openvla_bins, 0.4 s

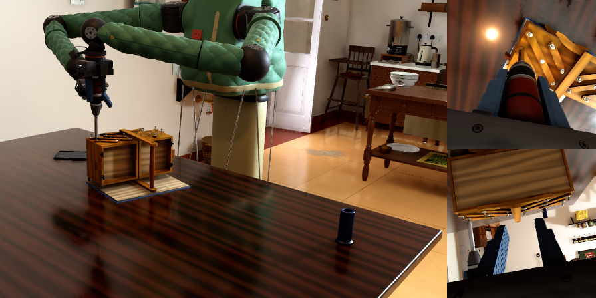R -436 -163 1953, 58 72 -39, 68 -16 71, 33. L -413 -166 1721, -5 96 27, 60 -18 78, 35. Camera 631, 5 -96 -27

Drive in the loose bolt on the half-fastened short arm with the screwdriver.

128 128 128 128 128 128 77 128 129 127 128 128 128 59
